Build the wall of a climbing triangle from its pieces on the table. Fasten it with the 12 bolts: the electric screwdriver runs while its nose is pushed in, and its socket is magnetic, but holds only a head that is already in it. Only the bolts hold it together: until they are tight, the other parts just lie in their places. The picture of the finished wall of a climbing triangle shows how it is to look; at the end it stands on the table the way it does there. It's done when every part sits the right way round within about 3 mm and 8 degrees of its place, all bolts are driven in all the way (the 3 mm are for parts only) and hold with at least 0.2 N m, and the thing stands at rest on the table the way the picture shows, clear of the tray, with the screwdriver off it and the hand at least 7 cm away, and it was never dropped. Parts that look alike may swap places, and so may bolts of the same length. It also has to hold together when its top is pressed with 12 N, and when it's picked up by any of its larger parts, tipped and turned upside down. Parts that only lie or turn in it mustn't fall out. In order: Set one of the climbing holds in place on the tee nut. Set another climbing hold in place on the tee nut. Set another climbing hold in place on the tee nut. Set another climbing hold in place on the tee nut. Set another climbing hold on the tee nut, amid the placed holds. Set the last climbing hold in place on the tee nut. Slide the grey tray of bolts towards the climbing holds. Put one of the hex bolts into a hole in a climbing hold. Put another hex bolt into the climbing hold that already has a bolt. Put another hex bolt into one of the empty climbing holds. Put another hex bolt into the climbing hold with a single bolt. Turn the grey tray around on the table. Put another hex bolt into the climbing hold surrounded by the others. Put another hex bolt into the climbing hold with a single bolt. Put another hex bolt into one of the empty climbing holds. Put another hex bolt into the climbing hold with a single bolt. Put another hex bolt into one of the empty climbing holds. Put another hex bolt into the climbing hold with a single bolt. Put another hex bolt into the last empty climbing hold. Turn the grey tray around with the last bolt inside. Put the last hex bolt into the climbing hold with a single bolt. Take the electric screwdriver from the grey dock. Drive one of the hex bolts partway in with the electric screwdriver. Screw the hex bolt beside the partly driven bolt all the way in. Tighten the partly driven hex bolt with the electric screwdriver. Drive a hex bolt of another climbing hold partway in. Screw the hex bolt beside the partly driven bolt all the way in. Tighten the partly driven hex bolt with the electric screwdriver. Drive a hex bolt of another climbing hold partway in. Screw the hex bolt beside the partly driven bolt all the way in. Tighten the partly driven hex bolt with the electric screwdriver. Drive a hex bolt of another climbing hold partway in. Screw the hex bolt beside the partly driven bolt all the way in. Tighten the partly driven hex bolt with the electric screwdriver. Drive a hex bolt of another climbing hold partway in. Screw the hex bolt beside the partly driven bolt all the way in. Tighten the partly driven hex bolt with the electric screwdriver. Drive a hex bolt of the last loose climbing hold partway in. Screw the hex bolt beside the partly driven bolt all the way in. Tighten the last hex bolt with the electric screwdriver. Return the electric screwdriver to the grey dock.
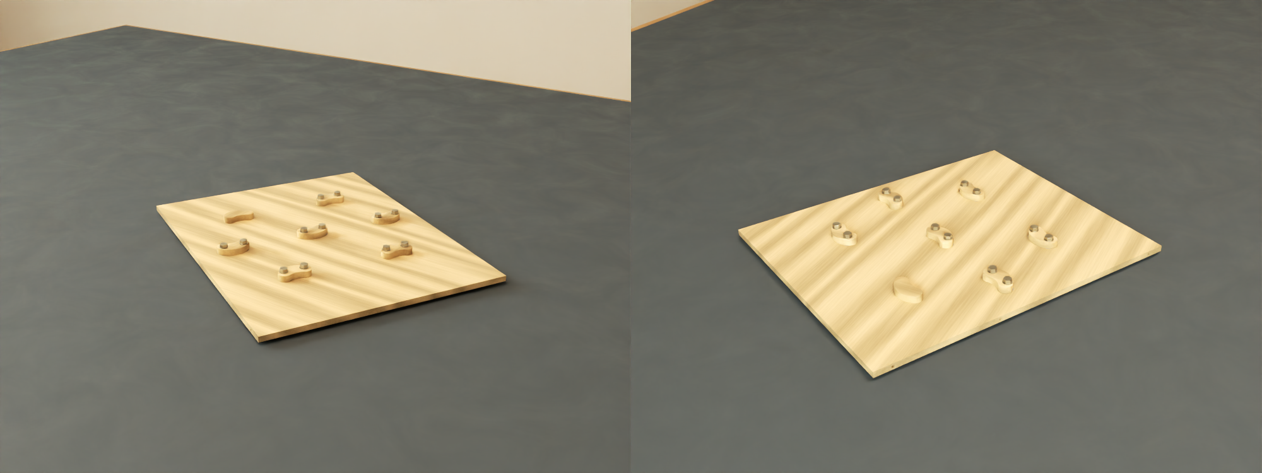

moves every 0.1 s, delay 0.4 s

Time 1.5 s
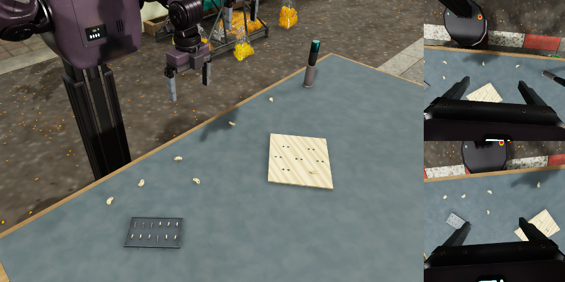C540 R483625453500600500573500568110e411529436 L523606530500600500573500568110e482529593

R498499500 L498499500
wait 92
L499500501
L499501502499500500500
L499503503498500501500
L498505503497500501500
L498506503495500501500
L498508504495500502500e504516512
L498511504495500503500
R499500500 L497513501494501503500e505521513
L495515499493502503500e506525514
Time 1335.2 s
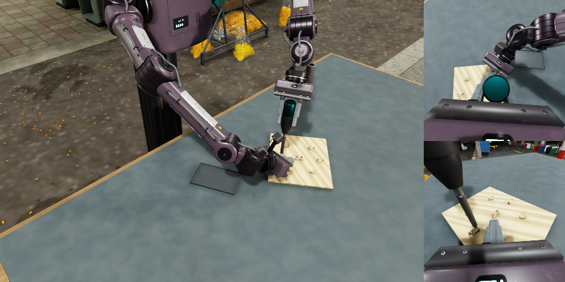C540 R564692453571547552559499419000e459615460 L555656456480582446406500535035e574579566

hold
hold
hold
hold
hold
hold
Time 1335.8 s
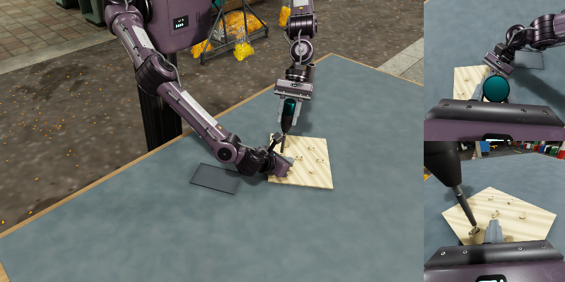C540 R564692453571547552559499419000e458615460 L555656456480582446406500535035e574578566

hold
hold
hold
hold
hold
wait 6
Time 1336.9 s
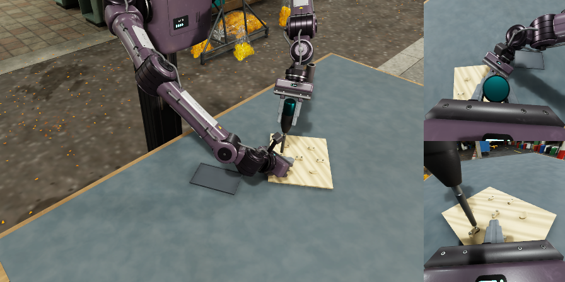C540 R564692453571547552559499419000e459615460 L555656456480582446406500535035e574578566

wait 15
L498499499
L496500496
L494500495
L495500496
L497502498
L498505500
L499505501
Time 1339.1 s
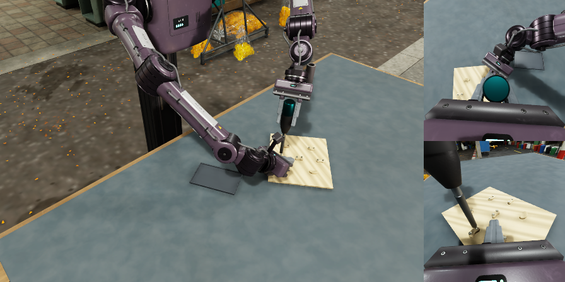C540 R564692453571547552559499419000e458615460 L554656455480582447406500535035e574579565

L500503502
hold
L501499502
L502499502
L502499502
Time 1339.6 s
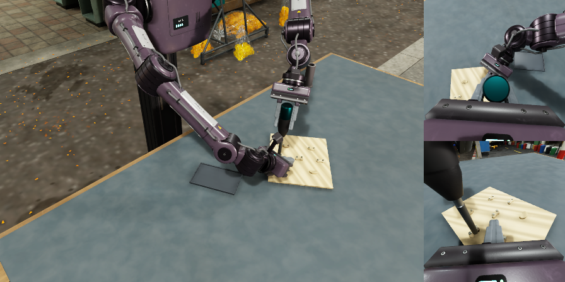C540 R564692453571547552559499419000e458615460 L553658454480582446406500535035e573580564

L501499502
hold
L499497501
L499494500
L500493501
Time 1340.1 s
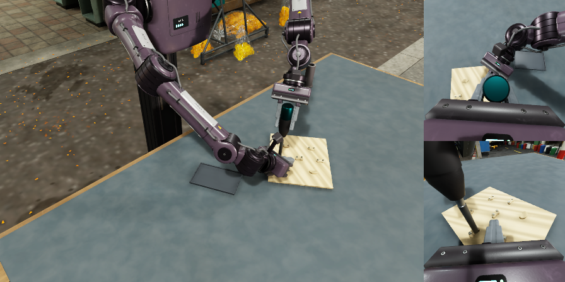C540 R564692453571547552559499419000e458615460 L553659454480582446406500535035e574580564

L502494504
L504495505
L504495505
L502496503
hold
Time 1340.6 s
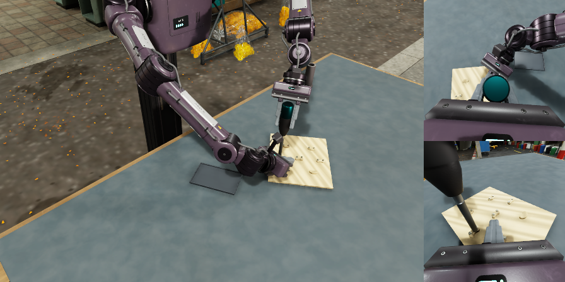C540 R564692453571547552559499419000e459615460 L553657455480582447406500535035e574579565

L500499501
L500499501
hold
hold
hold
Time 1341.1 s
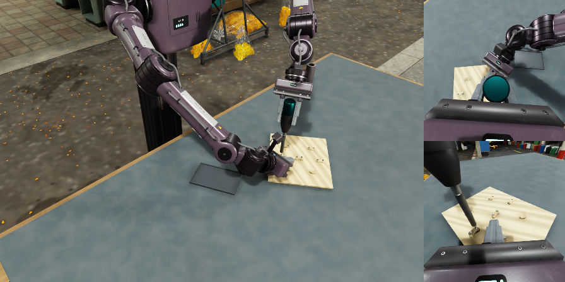C540 R564692453571547552559499419000e458615460 L555656456480582446406500535035e575579566

hold
hold
hold
hold
hold
hold
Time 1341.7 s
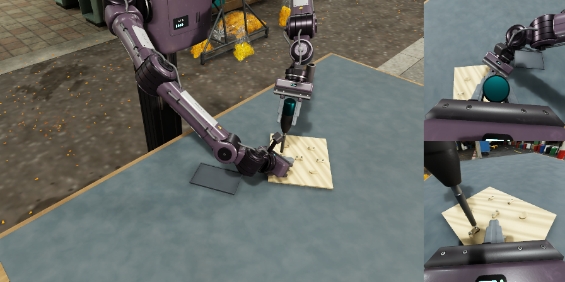C540 R564692453571547552559499419000e458615460 L555656456480582446406500535035e575579567

hold
hold
hold
hold
hold
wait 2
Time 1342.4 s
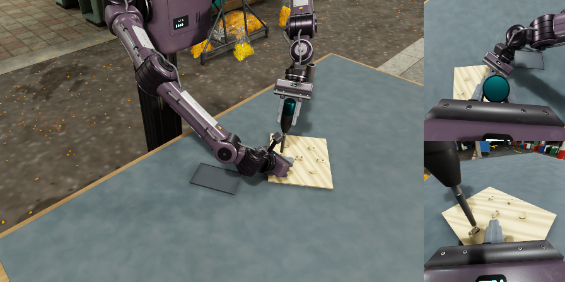C540 R564692453571547552559499419000e458615460 L555656456480582446406500535035e575579567

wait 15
L498500498
L496501496
L494502494
L495502495
L497503497
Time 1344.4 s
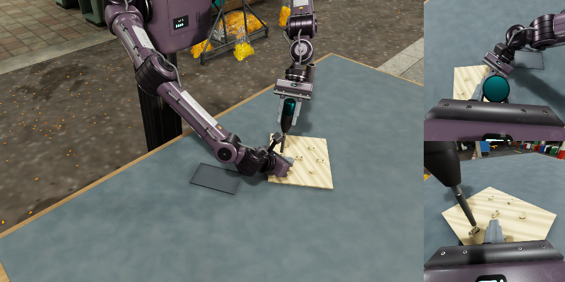C540 R564692453571547552559499419000e458615460 L555656456480582446406500535035e575579567

L499504500
L500504501
L501502502
hold
L502498503
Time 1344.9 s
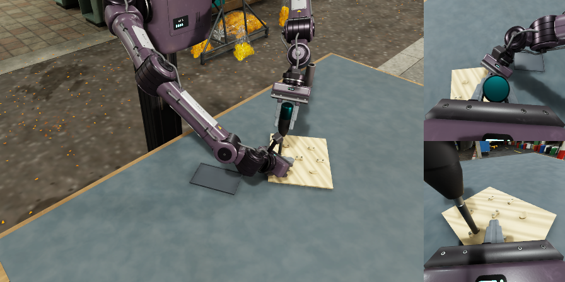C540 R564692453571547552559499419000e459615460 L553658453480582446406500535035e573580563

hold
L501498502
hold
hold
L499496500
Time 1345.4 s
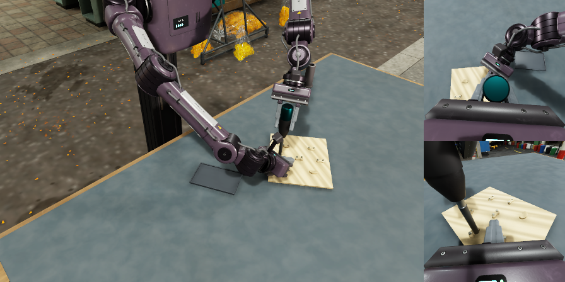C540 R564692453571547552559499419000e458615460 L553659454480582446406500535035e573580564

L499494500
L500494502
L503495505
L504495506
L504495505
L503496503
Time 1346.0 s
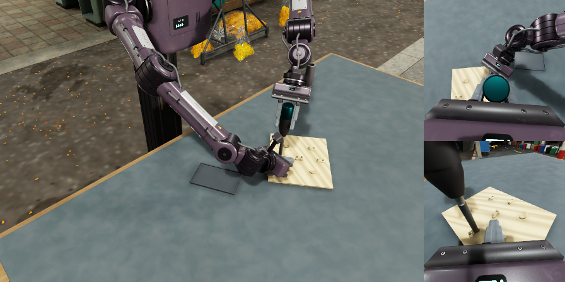C540 R564692453571547552559499419000e458615460 L553658454480582446406500535035e574580564

hold
hold
hold
hold
hold
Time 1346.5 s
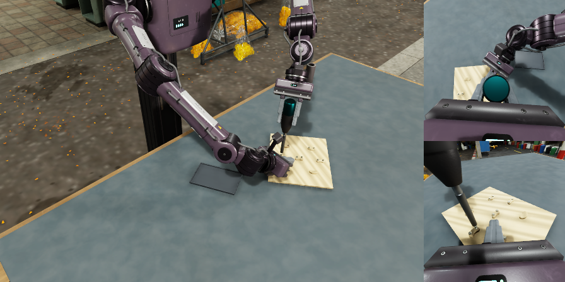C540 R564692453571547552559499419000e458615460 L555656456480582446406500535035e575579566

hold
hold
hold
hold
hold
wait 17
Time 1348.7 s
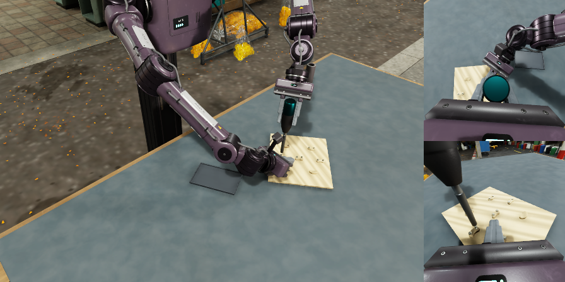C540 R564692453571547552559499419000e458615460 L555656456480582446406500535035e575579566

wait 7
L499499501
L498501500
L497502499
L498502500
L500502501
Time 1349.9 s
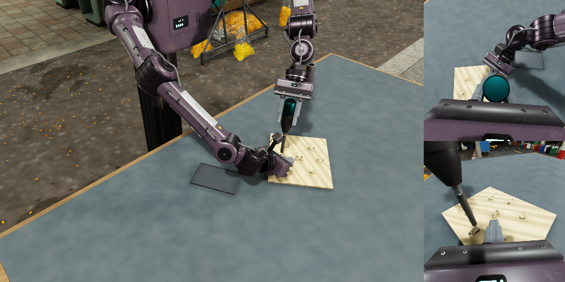C540 R564692453571547552559499419000e458615460 L555656456480582446406500535035e575579566

L500502501
L499502501
L499502501
hold
hold
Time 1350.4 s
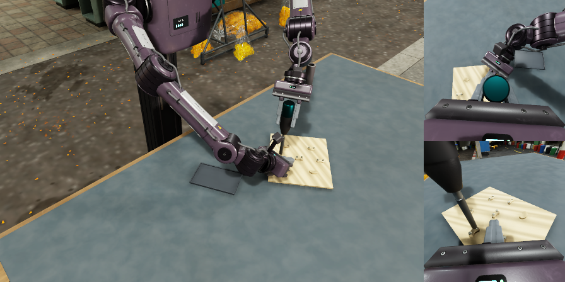C540 R564692453571547552559499419000e458615460 L554658456480582446406500535035e574579566

L501501502
hold
L501500502
L500500501
L500500500
